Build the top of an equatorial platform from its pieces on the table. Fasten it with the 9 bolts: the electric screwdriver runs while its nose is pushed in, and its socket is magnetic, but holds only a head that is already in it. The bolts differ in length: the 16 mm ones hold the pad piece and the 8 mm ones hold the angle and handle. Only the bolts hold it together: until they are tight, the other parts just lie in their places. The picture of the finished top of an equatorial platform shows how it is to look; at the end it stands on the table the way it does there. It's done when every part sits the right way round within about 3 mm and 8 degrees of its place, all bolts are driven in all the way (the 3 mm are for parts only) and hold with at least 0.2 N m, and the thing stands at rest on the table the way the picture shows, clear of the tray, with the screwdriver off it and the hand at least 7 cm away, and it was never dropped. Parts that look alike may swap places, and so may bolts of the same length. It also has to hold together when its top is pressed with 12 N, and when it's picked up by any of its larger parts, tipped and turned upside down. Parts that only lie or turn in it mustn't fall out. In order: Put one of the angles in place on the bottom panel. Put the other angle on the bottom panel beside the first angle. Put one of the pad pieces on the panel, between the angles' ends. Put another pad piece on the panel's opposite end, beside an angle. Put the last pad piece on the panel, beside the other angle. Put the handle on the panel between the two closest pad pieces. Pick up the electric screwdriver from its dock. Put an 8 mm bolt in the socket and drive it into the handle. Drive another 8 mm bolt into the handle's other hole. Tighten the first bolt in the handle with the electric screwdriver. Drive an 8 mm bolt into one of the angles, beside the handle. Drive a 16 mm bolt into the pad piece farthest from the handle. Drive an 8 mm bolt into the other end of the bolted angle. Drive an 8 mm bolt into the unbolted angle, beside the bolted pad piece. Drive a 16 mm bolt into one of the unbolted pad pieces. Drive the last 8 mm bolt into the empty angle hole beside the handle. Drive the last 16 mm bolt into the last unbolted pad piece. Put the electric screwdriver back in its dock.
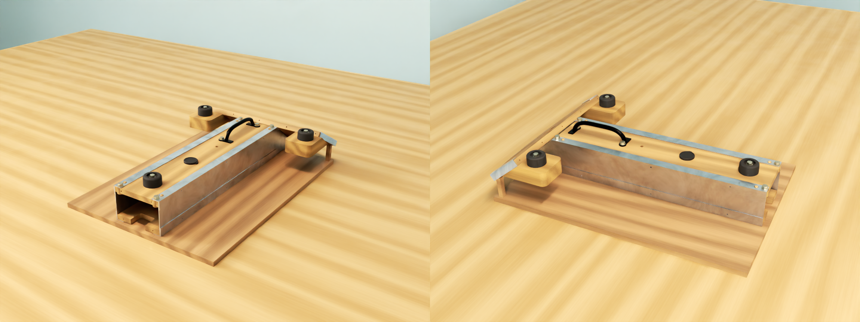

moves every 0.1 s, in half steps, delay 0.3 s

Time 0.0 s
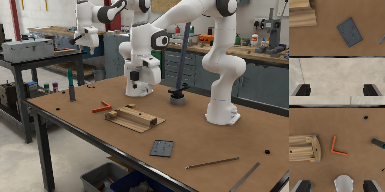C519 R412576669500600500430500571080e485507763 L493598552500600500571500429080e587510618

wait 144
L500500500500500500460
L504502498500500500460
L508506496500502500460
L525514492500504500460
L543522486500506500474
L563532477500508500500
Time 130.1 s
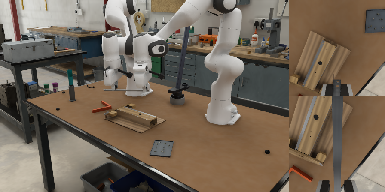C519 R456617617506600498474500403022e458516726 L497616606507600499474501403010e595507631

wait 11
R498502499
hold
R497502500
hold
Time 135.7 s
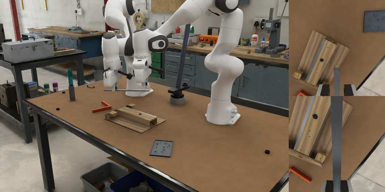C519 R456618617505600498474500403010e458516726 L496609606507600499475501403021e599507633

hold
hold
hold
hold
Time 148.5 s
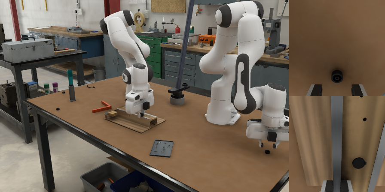C519 R490658617501600499567501574010e455535702 L637664535500600500598500480044e607519587

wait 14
R502502501
hold
R502502501
R502500501
hold
R502500501
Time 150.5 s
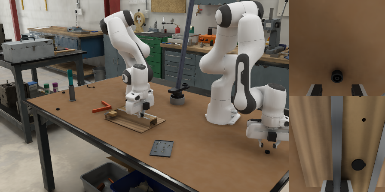C519 R491659617501600499567500574010e455535702 L637664535500600500598500480044e607519587

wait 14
R502500501500500500514
R502500501500500500507
hold
hold
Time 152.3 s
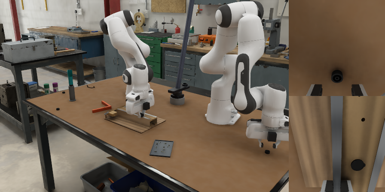C519 R491659617500600499567501574010e456535702 L637664535500600500598500480044e607519587

hold
R498496499
R498488499
R498476499
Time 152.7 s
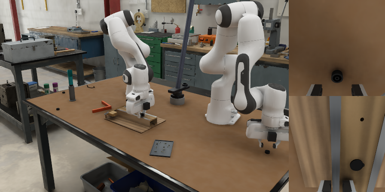C519 R491659618501600499567501574017e456535702 L637664535500600500598500480044e607519587

R500470500
R500472500
R503482500
hold
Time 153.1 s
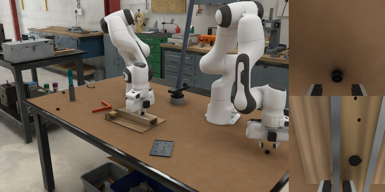C519 R491655618500600499567501574017e456533703 L637664535500600500598500480044e607519587

R498498499
hold
hold
hold
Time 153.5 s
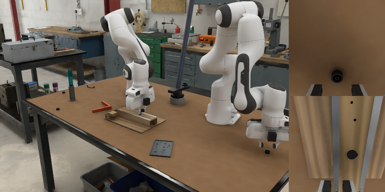C519 R491652618500600499567501574017e456531705 L637664535500600500598500480044e607519587

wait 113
L501502498500500500493
L501510498
L501518498
L501524498500500500495
L501522498
L500516500
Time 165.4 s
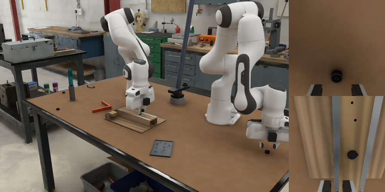C519 R491652617501600499567501574017e456531705 L637665535500600500598500480039e607520586

L500508500
hold
hold
L500500500500500500493
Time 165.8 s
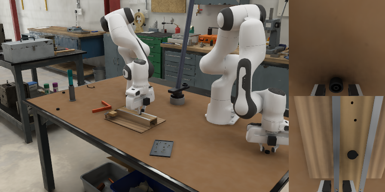C519 R491652617500600499567501574017e456531705 L637669534500600500598500480034e608523582

hold
hold
L500500500500500500493
hold
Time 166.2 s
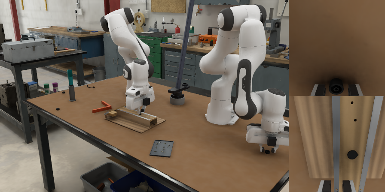C519 R491652617501600499567501574017e456531705 L637670534500600500598500480027e608523582

L500500500500500500493
hold
hold
hold
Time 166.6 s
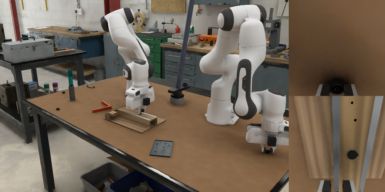C519 R491652617501600499567501574017e456531705 L637670534500600500598500480021e608523582

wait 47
R500500500500500500517
R500496500 L500498500
R500488500 L500496500
R497470500 L501488498
R497456500500502500500 L500478497
R493446502500510503500 L498462499
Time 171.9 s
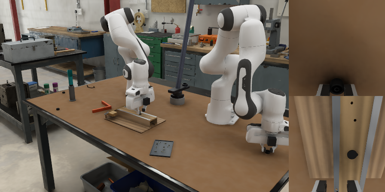C519 R491651617500600499567501574034e456531705 L637669534500600500598500480021e608523582

R486446507502520507500 L500448500
R476454514502532510500 L500432500
R468472523503546513500 L500422500
R460488526503556515500 L496418502
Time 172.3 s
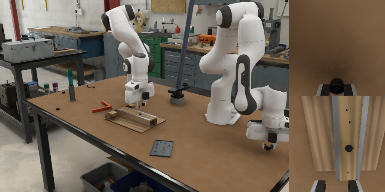C519 R490642618499600498571502571034e457527710 L637663534500600500598500480021e607520586

R459496528503560518500 L490418499500498503500
R457496529502562520500 L475428495499494507500
R462494531499564520500 L458444491499488510500
R468490538498562512500 L435462485499482517500
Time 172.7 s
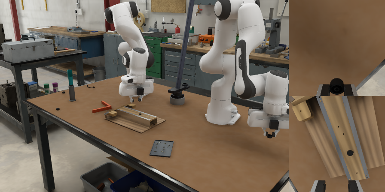C519 R483637623490599502591508542034e462521716 L637647534500600499598500480021e608511603

R479482547497560503500 L415474477498478522500
R491468558493560489500 L404482475495474525500
R506458568489558478500 L398484475494472526500
R512448573489558470500 L397484477491470526500
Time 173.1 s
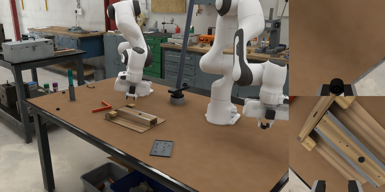C519 R475635630482598509598518496034e467517720 L626636532491600498599509491021e613508617

R517444574488558464500 L397486480492472525500
R515448560488556461500 L401488488496474523500
R514456543490554458500 L401490501501476524500
R506466515487550453500 L401490516508478522500
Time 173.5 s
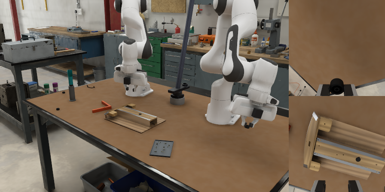C519 R477626645502600505588500453034e477509737 L605633527474596489596527511021e611508619

R500476487483546449500 L401490532513482522500
R491486461475540445500 L403490539518486523500
R485492446471538444500 L403490542518486523500
R481494438469536443500 L403490542518486525500
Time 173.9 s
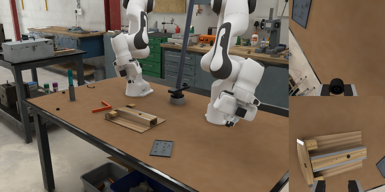C519 R479617650536592485554466423034e488507754 L581631529460591487585542531021e609507620

R483496436469534440500 L403490542518486525500
R481496438470528439500 L403490542518486525500
R477494440471524437500 L403490542516486524500
R475494443471522437500 L406490544518486523500
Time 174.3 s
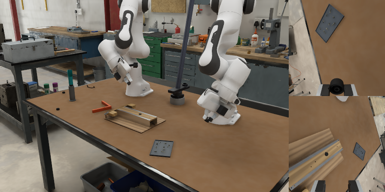C519 R476616640559569458518438424034e482507748 L563629537447585492574550544021e609507622

R475494445473518439500 L408488548522488524500
R477494452477514447500 L411488556529490521500
R482496462480512458500 L421490564534492518500
R488498477488508474500 L429490573540494518500
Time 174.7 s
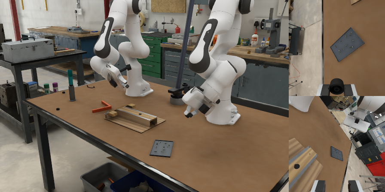C519 R472615628572528436474426438034e468511735 L542627546434575496559555559021e606507622

R493502489493504486500 L435490581543496517500
R497500495 L437490585546496517500
L440490585547496516500
L441488584547498516500
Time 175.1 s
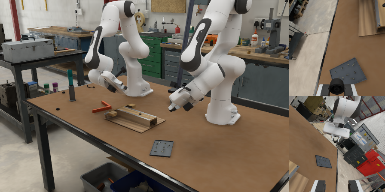C519 R469614621571502430451429449034e457517725 L525625561425565509548544576021e604507623

L439486582547498516500
L438486578552500512500
L435486576558506509500
L430484572563512503500
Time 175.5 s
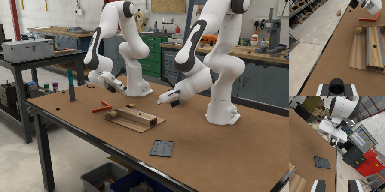C519 R468614621571501429450430450034e456518724 L511622581417548528540518590021e601507623

L427480569568514497500
L424482567569516492500
L425486565570518491500
L432488560566518490500
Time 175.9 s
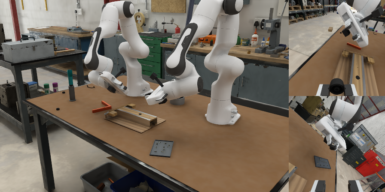C519 R468614621571501429450429450034e456518724 L498619595417531547544483588021e594508620

L439488551556516489500
L454490537542512490500
L472494524528508495500e464516496
L488498511514502499500
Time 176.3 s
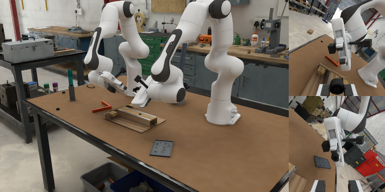C519 R469614621571501429450429449034e456518724 L482615608426509567550441563021e579512615

L496500502506500499500
hold
hold
hold
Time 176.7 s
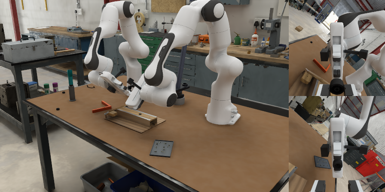C519 R468614621571501429450429450034e456518724 L477613612429500571550429550021e571516614

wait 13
R504500495
R510500491
R522500479
R529500472
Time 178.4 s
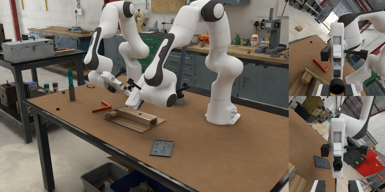C519 R468614621571501429450429450034e456518724 L477614612430500571550429549021e571516614

R531498469
R527498473
R518498481
R509500489
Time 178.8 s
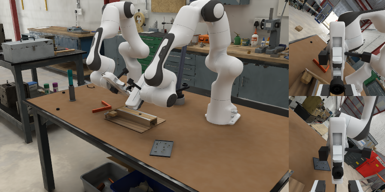C519 R474614615571500429450429449034e457519722 L477614612430500571550429549021e571516614

R504500495
hold
hold
hold
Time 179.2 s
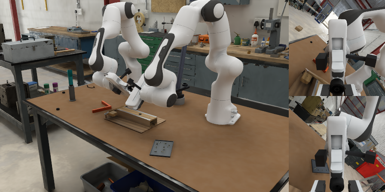C519 R476614612571501429450429450034e457519720 L477614612430500571550429549021e571516614

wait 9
R499498502500500500493
hold
R500498500500500500493
R500500500500500500493
R500500500500500500493
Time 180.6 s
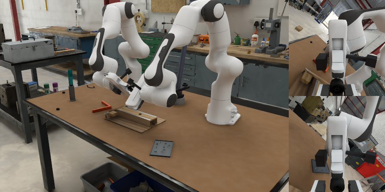C519 R477614612571501429450430450031e458519720 L477614612430500571550429549021e571516614

hold
hold
R500500500500500500493
R500500500500500500504
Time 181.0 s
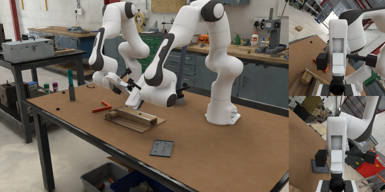C519 R476613613571501429450430450021e458519721 L477614612430500571550429549021e571516614

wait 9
L500500500500500500514
L500500500500500500513
hold
hold
hold
hold
L504500498
L509502492
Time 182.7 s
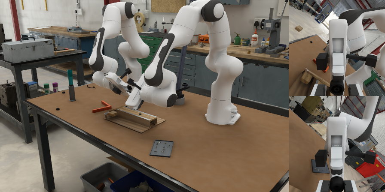C519 R476613613571501429450430450021e458519721 L477614612430500571550429549034e571516614

L518502481
L530502470
L532502467
L525500474
L513500487
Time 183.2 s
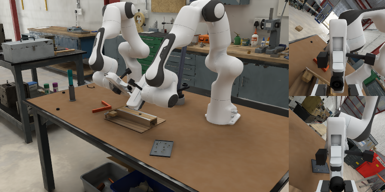C519 R476613613571501429450430450021e458519721 L479614611430500571550429549034e572516613

hold
hold
hold
hold
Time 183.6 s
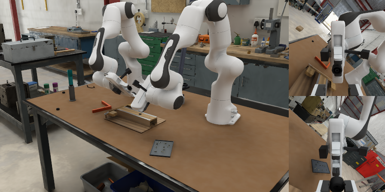C519 R476613613571501429450430450021e458519721 L484614605430500571550429550034e573516611

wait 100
R502502501503500503500 L501498498496500502500
R504504501509500505500 L505498497490502502500
R510510501519498508500 L515498489478502505500
R517520501531494516500 L523498482464502506500
R524528502546492523500 L533496476448504509500
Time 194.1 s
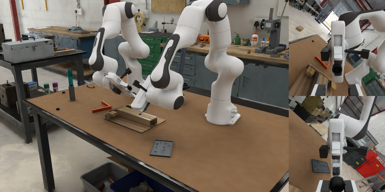C519 R477614613571503429451430448021e458519721 L484614605430501571551430551034e574515611

R527532502557492529500 L543496471437504513500
R529536503560492534500 L547498466430504515500
R530538504560490537500 L546500463428506515500
R532540506556488542500 L545500465429508514500
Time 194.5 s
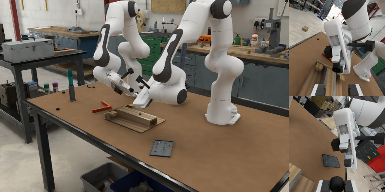C519 R481618613572529437461441429021e464516723 L490614601431518570556451567034e584511615

R536542504555488546500 L546498463430510512500
R539546504549488551500 L546496463432516506500
R543550505542486556500 L547496459435524500500
R545554506532484558500 L546496457437530494500
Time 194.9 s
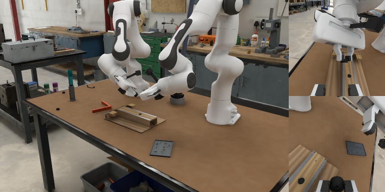C519 R487627614563569465481470407021e470517720 L500614593430543557562497578034e599507622

R549556507525486560500 L544498456438534490500
R546558507515488557500 L541498454439536489500
R540558505506490549500 L542496452438538490500
R525556505502492535500 L545496452441542493500
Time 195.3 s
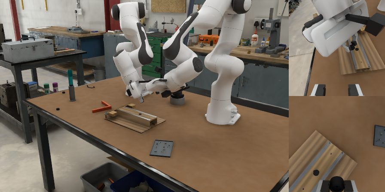C519 R494635615537592492496493400021e475520714 L509613585437563545573528562034e607507626

R512546505501496521500 L548496454447544492500
R503536505500498510500 L554498457456548487500
R503522503 L560496462464552481500
R502512501 L565496466471556473500
